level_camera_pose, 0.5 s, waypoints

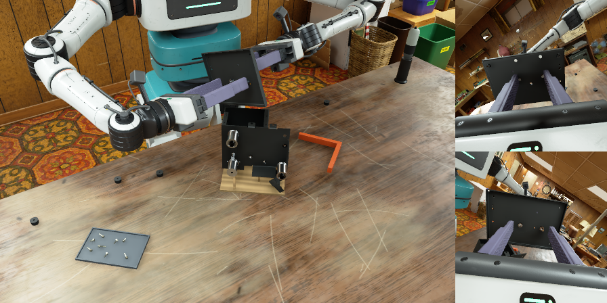R -1 463 811, 75 0 66, 61 -40 -69, 80. L 12 460 867, -75 2 -66, -60 39 70, 57. Base. Camera 798, 0 63 78, 100 1 0
R500616453575500566561460431080 L503615467425502434440539570057 B500500500

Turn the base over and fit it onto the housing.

R500615453 L502614466425499434439540568047
